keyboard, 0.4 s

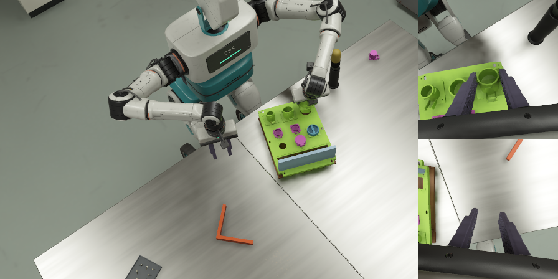R -160 1493 857, 0 100 2, -98 1 -22, 43. L 160 1562 1113, -6 89 44, 98 -2 18, 45. Base. Camera 1663, -12 85 52, 99 14 0

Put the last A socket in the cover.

L> f8 w1 x11
